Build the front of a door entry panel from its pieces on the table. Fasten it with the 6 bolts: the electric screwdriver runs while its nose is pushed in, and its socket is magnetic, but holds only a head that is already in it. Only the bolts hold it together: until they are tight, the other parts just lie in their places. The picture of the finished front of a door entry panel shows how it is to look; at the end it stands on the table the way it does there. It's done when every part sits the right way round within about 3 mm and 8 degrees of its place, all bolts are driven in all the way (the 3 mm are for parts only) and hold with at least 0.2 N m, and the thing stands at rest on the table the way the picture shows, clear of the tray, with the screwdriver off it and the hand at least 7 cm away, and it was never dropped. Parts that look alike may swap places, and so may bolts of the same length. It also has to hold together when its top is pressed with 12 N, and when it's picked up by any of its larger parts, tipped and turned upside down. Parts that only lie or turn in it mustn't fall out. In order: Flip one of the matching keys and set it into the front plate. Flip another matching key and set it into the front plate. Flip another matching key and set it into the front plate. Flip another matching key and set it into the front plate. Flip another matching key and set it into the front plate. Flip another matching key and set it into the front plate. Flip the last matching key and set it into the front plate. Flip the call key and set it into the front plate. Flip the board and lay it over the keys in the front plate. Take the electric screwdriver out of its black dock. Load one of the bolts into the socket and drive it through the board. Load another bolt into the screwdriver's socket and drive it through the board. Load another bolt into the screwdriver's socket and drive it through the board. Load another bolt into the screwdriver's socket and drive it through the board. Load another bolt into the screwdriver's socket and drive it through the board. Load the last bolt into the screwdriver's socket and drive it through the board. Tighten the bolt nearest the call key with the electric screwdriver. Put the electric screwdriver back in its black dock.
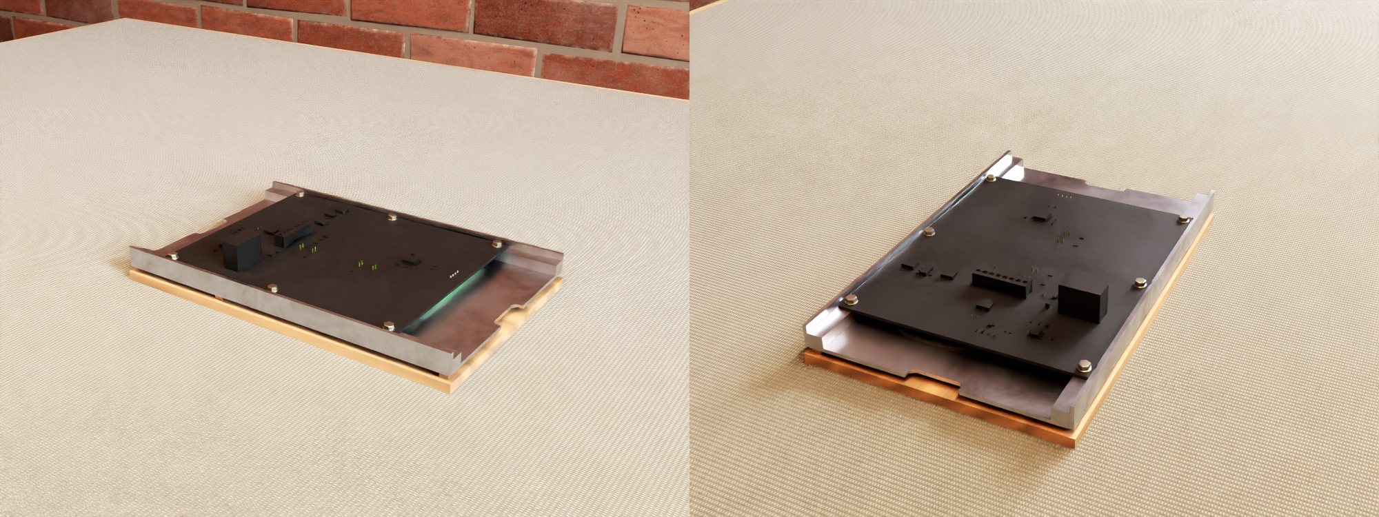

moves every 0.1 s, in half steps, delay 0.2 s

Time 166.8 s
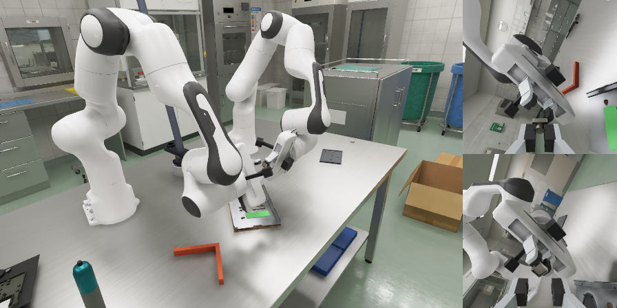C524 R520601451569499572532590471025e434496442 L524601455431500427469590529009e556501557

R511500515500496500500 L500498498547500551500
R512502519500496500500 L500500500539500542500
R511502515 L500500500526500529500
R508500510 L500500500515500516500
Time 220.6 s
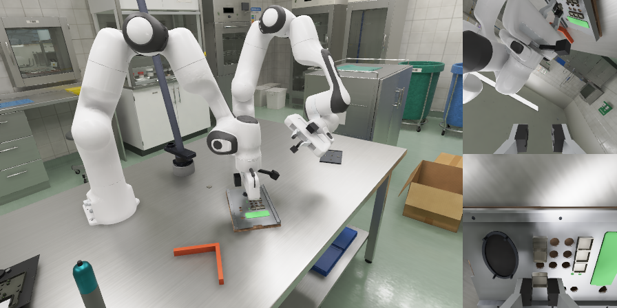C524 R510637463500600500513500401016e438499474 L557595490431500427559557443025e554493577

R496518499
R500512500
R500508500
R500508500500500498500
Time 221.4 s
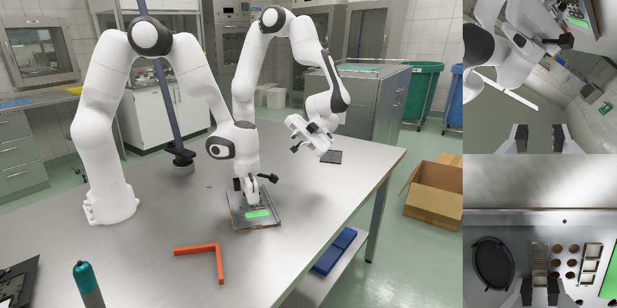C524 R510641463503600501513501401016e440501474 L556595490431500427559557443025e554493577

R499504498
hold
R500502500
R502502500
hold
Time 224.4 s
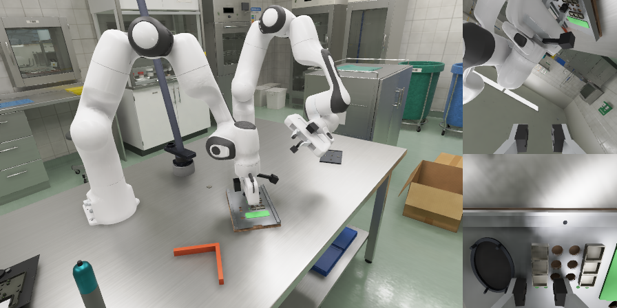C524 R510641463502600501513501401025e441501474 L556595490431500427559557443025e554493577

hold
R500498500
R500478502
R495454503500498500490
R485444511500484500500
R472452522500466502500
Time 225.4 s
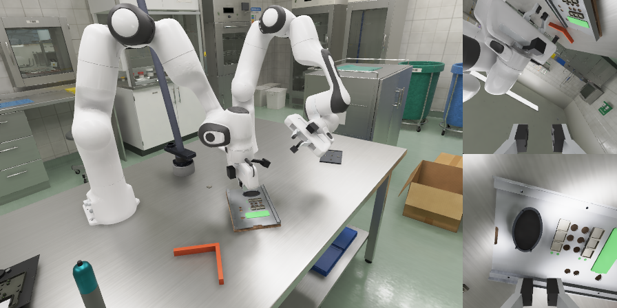C524 R504630468502600501541500409015e430492471 L557595490431500427559557443025e554493577

R460498536500440500500e477488501
R458496535500440502500
R458496535500438502500
R461498534500438502500
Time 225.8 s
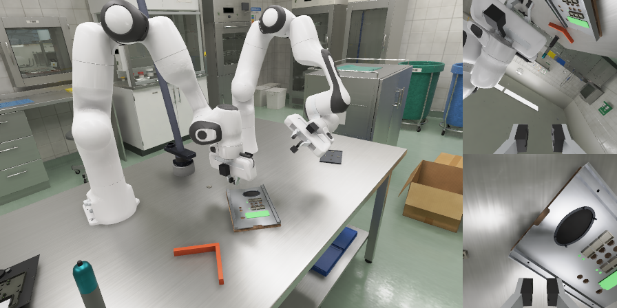C524 R495629476501600501578499437015e425490470 L556595490431500427559557443025e554493577

R460498536500438500500
R458498535500440500500
R457498535500440502500
R457498535500438502500
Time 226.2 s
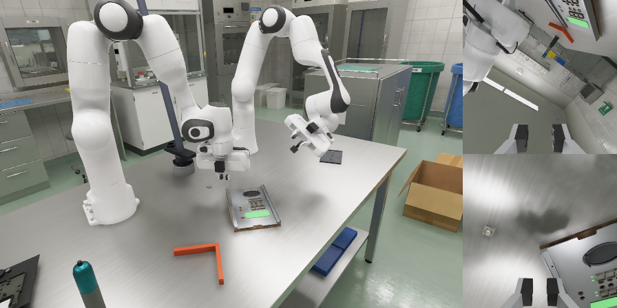C524 R487629483501600501598499480015e420487470 L556595490431500427559557443025e554493577

R460498538500438500500
R460502538500440502500
R463512534500440502500
R468520531500442500500
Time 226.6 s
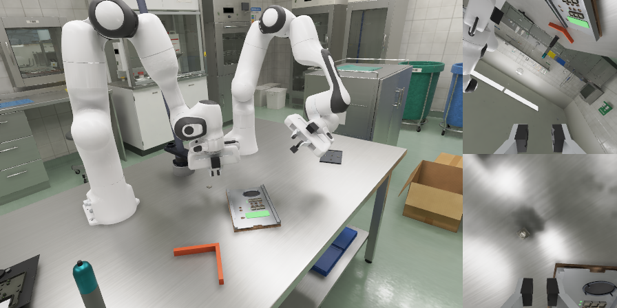C524 R478628491501600500596499526015e416485469 L557595490431500427559557443025e554493577

R476528521500448500500
R485530513500458502500
R492526506500472502500e525514516
R497518503502482500500
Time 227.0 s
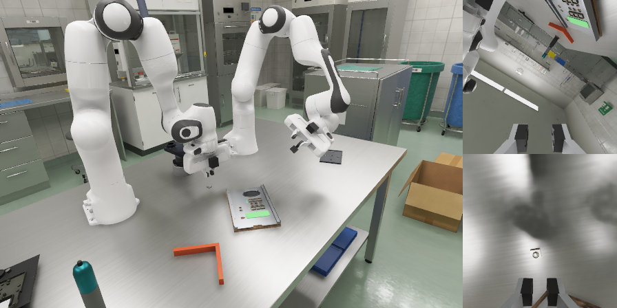C524 R472633497500600499577500563015e418486471 L556595490431500427559557443025e554493577

hold
R500502500500498500500
hold
R500500500
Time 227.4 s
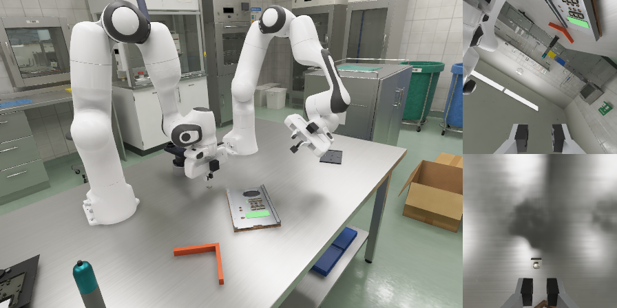C524 R471636498500600500569500572015e422489473 L556595490431500427559557443025e554493577

hold
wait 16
R500508498
R499526494500498500500
R498538491500496500500
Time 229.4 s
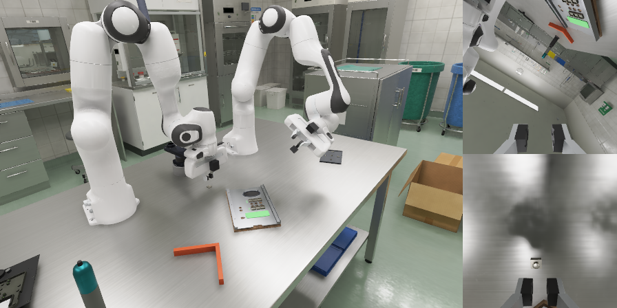C524 R471636498500600500569500572015e422489474 L556595490431500427559557443025e554493577

R498532493
R499520496
R500512498
hold
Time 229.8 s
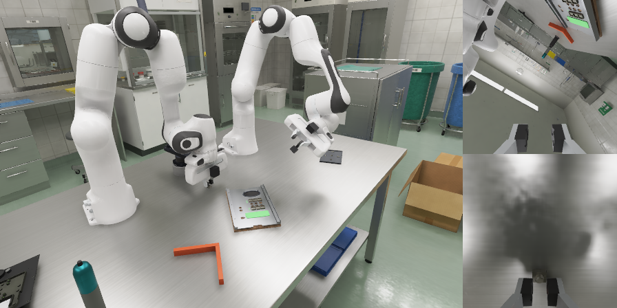C524 R471643496500600500568500573015e428492476 L556595490431500427559557443025e554493577

R500504502
R500504502500500500485
hold
hold
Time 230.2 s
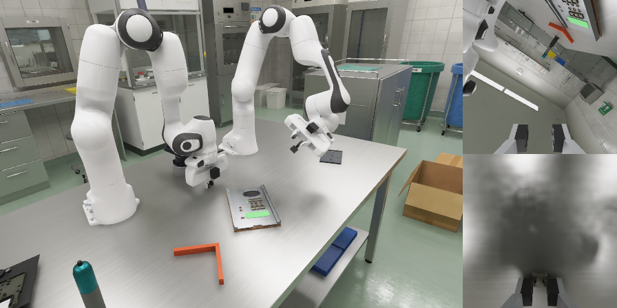C524 R471644496500600500568500573015e430494476 L557595490431500427559557443025e554493577

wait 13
R498500500
R498482500
R500456500
R507434496505506497500
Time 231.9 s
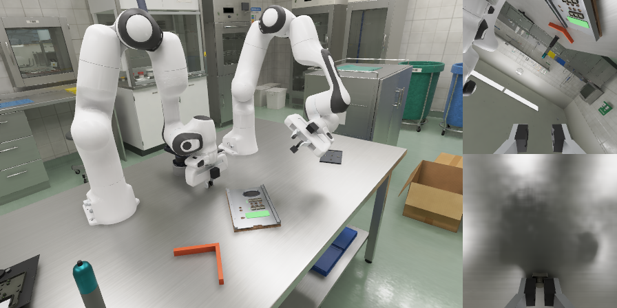C524 R471644496500600500568500573009e429493476 L556595490431500427559557443025e554493577

R512426486508514494500
R517436481513524491500
R521450482517528490500
R521462482519530490500
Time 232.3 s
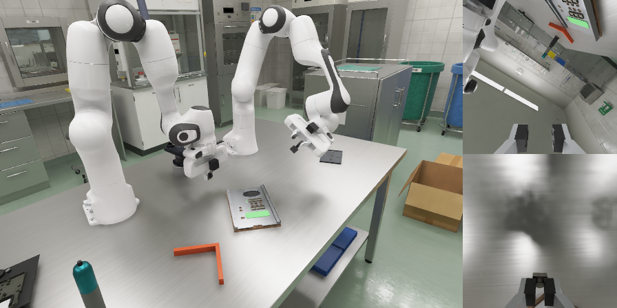C524 R472632495503600503571496570009e418486470 L557595490431500427559557443025e554493577

R521466480517530490500
R519468480517532490500
R520468478521532491500
R524466477525534492500
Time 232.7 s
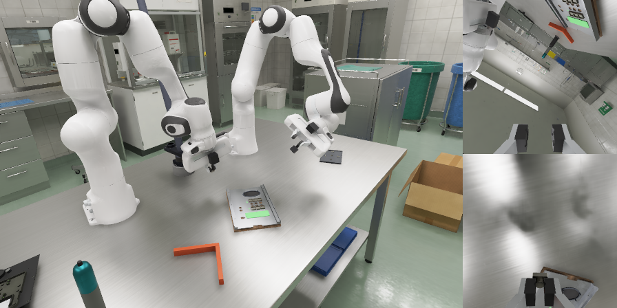C524 R476622491513598515584481552009e409483468 L556595490431500427559557443025e554493577

R527462474531538493500
R529458472537542492500
R532454471539544493500
R535454467542542496500
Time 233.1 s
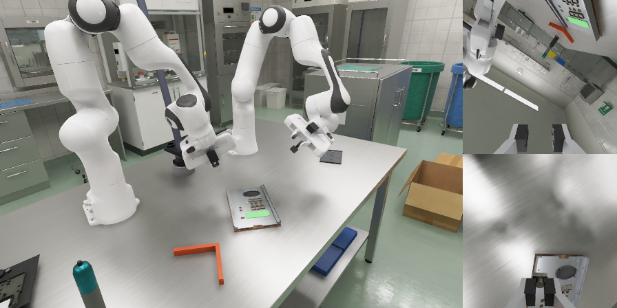C524 R481615486526593528592468524009e402481467 L556595490431500427559557443025e554493577

R538456464544540496500
R538460462548538497500
R539464460549536500500
R540472456549534502500
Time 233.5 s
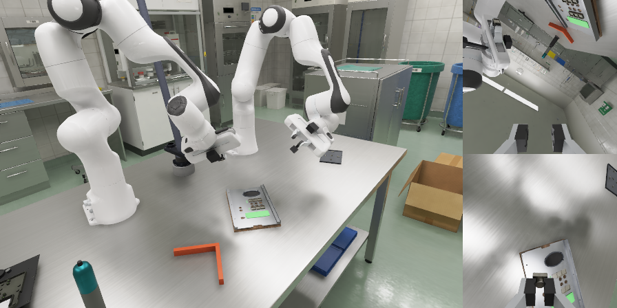C524 R488605480541580544591463483009e395480464 L557595490431500427559557443025e554493577

R542478455550532504500 L499500498
R542484453552530505500 L487504486
R545488451552526505500 L472508473
R542498453554524505500 L456510454
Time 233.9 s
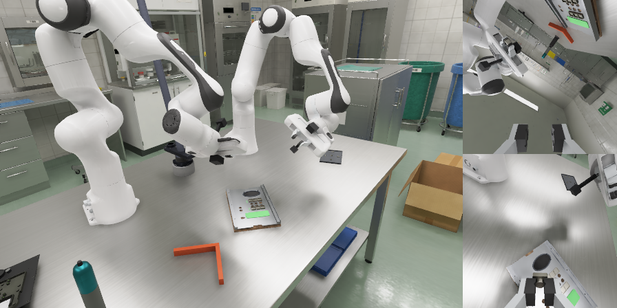C524 R497599471554561558582477449009e397480460 L556595490431500427559557444025e554493577

R542504453556522507500 L445512439
R544510455557520510500 L436514433
R544512455557516510500 L434516432
R545514459555512509500 L434516432
